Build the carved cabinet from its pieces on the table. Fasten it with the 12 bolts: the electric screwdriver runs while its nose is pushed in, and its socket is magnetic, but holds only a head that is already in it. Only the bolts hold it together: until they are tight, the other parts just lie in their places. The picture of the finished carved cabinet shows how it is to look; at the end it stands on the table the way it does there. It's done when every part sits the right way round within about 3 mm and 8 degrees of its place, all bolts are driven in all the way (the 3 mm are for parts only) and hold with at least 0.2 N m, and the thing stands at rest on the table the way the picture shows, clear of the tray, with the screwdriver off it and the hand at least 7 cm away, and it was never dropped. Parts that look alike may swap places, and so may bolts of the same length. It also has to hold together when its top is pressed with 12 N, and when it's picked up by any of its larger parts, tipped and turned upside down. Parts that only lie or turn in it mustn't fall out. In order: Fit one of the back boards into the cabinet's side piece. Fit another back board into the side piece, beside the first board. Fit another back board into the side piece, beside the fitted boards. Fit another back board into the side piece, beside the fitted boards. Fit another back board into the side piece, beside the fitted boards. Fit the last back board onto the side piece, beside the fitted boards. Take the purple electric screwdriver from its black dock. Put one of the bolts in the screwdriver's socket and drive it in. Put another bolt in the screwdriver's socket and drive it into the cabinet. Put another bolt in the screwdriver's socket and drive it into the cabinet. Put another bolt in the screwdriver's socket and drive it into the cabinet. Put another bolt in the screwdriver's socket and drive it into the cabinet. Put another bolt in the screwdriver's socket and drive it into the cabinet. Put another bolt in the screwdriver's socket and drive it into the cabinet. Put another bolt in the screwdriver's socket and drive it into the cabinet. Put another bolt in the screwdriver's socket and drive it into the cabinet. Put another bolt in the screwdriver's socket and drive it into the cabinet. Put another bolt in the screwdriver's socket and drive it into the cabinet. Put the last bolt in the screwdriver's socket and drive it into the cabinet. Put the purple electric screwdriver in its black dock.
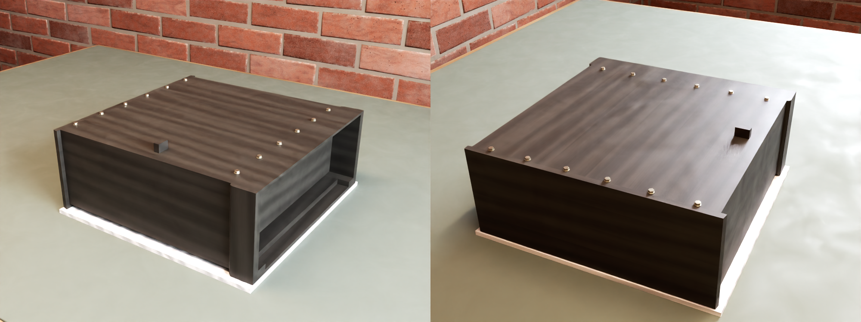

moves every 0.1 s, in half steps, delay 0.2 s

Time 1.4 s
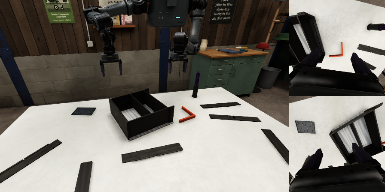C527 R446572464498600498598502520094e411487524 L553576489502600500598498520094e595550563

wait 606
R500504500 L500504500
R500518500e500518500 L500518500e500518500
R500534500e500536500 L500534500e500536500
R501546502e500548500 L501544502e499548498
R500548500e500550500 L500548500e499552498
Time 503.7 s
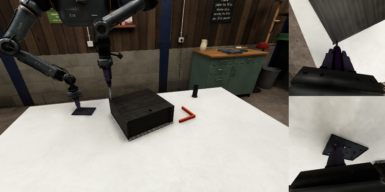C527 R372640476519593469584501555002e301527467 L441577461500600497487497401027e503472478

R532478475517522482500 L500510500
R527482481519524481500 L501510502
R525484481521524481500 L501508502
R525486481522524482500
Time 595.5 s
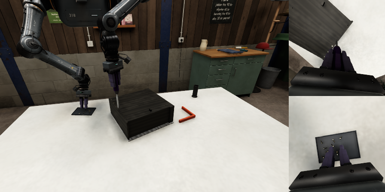C527 R384639474501592460400502502020e342526452 L459573429499600498445498417027e499462475

R503508501500504500500 L504504499
R503508501500504500500 L504502499
R503508501 L504502499
R499506498 L502502499
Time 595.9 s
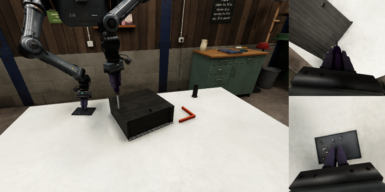C527 R384640474500592460400502504011e343527454 L460574429499600498445498417027e499462475

R499506498 L500502500
R500506500 L500502500
R501506502 L500502500
R500506500 L500502500
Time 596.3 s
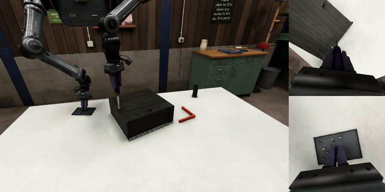C527 R384642474499592460400502505011e343528454 L460575428499600498445498417027e499463475

R499504498 L499502498
R499504498
L500500500
hold
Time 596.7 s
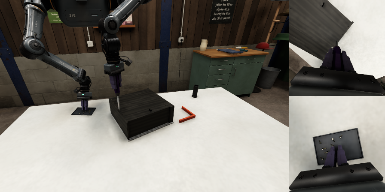C527 R385643474499592460400502505011e344528455 L460576428499600498445498417027e499464475

R499502498500500500489
hold
hold
hold
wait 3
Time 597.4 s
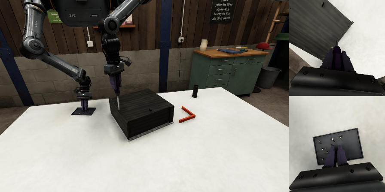C527 R385643474500592460400502505011e344528455 L460576428499600498445498417027e499464475

hold
hold
hold
hold
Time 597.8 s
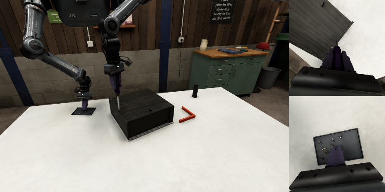C527 R385643474500592460400502505002e344528455 L460576428499600498445498417027e499464475

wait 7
R499496498
R503478495 L500502500
R509462489501504496500 L502504499
R520460477506508487500 L501506497
R526468470512512479500 L502508499
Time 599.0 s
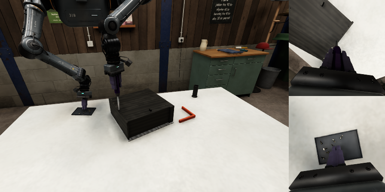C527 R385641474500592460400502505002e343528454 L460576429499600498445498417027e499464475

R526476470517514474500 L500510500
R524480476520516472500e451464472 L501510502
R524482476521516474500e429480489
R522484476521516474500 L501508502
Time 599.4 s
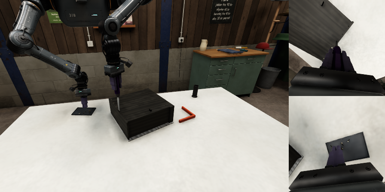C527 R391633468512594469403517516002e338519446 L460577428499600499445498417027e499465475

R524482477520516472500
R526482475523518474500
R524482476524518477500 L500508500
R522482478524516477500
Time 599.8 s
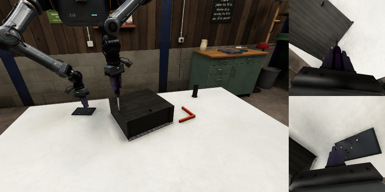C527 R396629462527595482411532533002e325514443 L460577428499600498445498417027e499465475

R524484477525516479500 L501508502
R524484476527516481500
R524482476527516481500
R521484474527516481500
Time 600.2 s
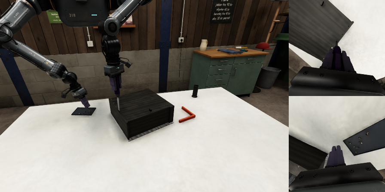C527 R401626457539592494421537549002e318511442 L460578428499600499445498417027e498465475

R522484476530514482500
R522482478530514484500
R524482476530514484500 L500508500
R522482476531514486500
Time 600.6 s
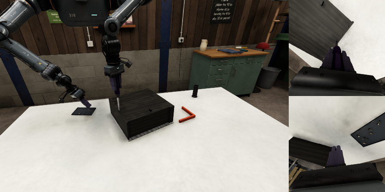C527 R407621451554584510435534568002e315510443 L460578428499600498445498417027e499465475

R522482476532512488500
R522482476532510488500
R522480476532510488500
R524480476532510488500 L501508502
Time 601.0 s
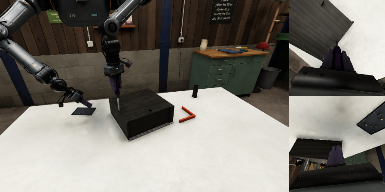C527 R412617446564573523445522581002e315510443 L460578428499600499445498417027e498465475

R523480474530508490500
R521482474525506494500
R519484473516504497500
R516488478508502498500
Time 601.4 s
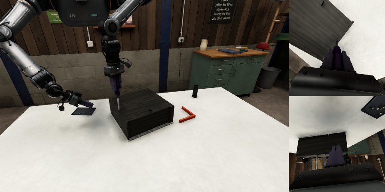C527 R417613440571561535452506588002e320512443 L460578428499600499445498417027e498465475

R508492487
R501498497 L500508500
hold
hold
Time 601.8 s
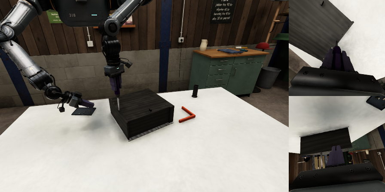C527 R420611436573558537454502589002e324513442 L460578428499600499445498417027e499465475

hold
hold
hold
hold
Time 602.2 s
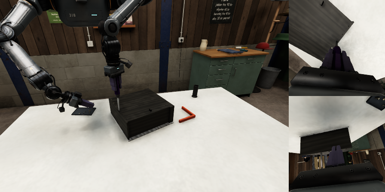C527 R420611437573558537454502589002e324513442 L460578428499600499445498417027e498465475

hold
hold
L503508501
hold
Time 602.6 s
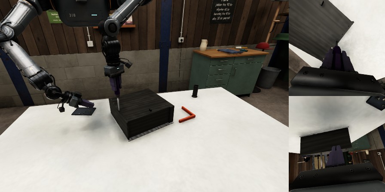C527 R420611437573558537454502589002e324513442 L460578428499600499445498417027e498465475

hold
hold
hold
L500508500
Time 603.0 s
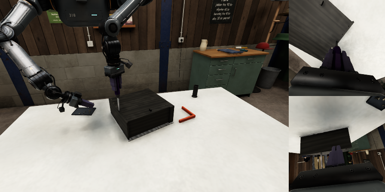C527 R420611436573558537454502589002e324513442 L460578428498600499445498417027e499465475

hold
hold
hold
hold
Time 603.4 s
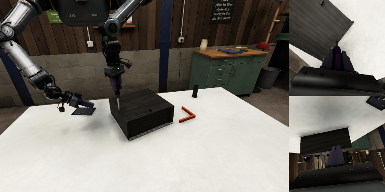C527 R420611437573558537454502589002e324513442 L460579428499600499445498417027e498466475

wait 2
L500504500
L500498500
L500496500
L500494500
L500486500
L502478499e503482501
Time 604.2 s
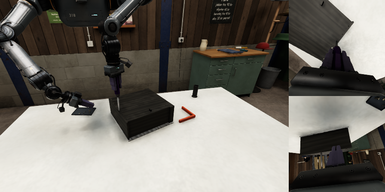C527 R420611437573558537454502589002e324513442 L460578428499600498445498417027e499465475

Re503494497 L502476499
L500480500e503484503
Re492504496 L499480503
L499476498
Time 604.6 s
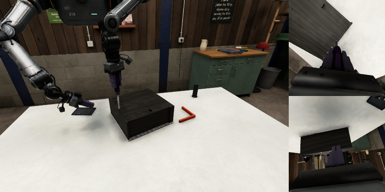C527 R420611436573558537454502589002e325511442 L460574428499600498445498417027e500462475

L503482495
L500490500
L498490501
hold
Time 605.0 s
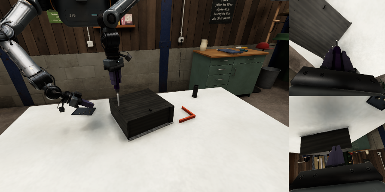C527 R420611436573558537454502589002e324512441 L460570428499600498445498417027e500459476

L500496500
hold
hold
hold
hold
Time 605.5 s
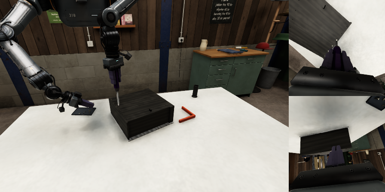C527 R420611437573558537454502589002e324512442 L460569428499600498445498417027e500458476

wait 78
L492498502
L478494505
L459490509500496500500
L441488513500492500500
L426488518500490500500
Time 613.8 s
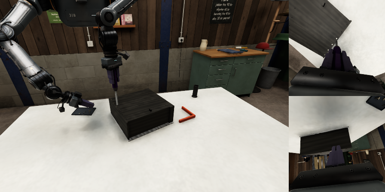C527 R420611437573558537454502589002e324512442 L457568429499600498445498417027e499458475

L414488521500488500500
L410490521500486500500
L410494521501486502500
L418498520501488502500
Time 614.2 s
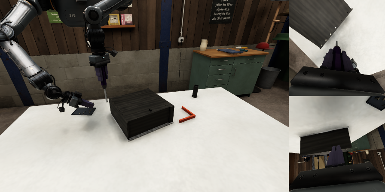C527 R420611437573558537454502589002e324512442 L442566433499600498451498413027e492459472

L430498517500490500500
L445502512500494500500e458504486
L467506509
L485506505
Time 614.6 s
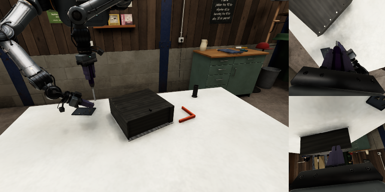C527 R420611437573558537454502589002e324512442 L422566437499600498460497408027e482462467

L494504502
hold
hold
hold
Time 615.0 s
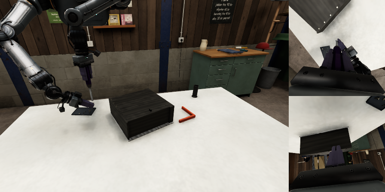C527 R420611437573558537454502589002e325512442 L419567438499600498460498408027e478463466

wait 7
L502500499500504500500
L503504497500516500500
L503508497500526500500
L503508497500530500500
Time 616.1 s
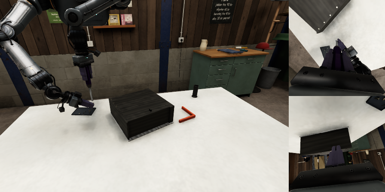C527 R420611437573558537454502589002e325512442 L419567438499600498459498409027e478463466

R500498500 L504506499500532500500
L502504499500528500500
L500502500500520500500
L500502500500510500500
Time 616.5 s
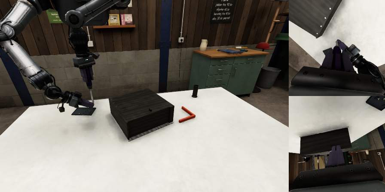C527 R420611437573558537454502589002e324511442 L420569437499600498440498420027e477462466

L502502499
L502504499
hold
L500502500
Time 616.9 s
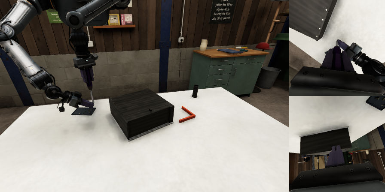C527 R420610437573558537454502589002e324511442 L420570438498600498433498426027e477462466

hold
hold
L500500500
hold
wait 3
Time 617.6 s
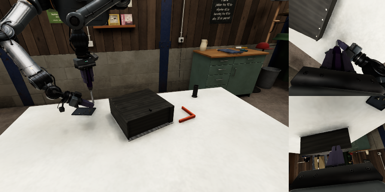C527 R420611437573558537454502589002e324511442 L420571438498600498433498426027e477463466

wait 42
R500500500500500500514
R500500500500500500509
hold
hold
hold
hold
L500492500
L500482500
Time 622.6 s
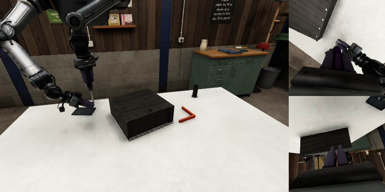C527 R420611437573558537454502589011e325511442 L420571438498600498433498426027e477463466

L503476497
L507480496
R497504505496500499500 L515486493
R488512516487498500500 L528492489
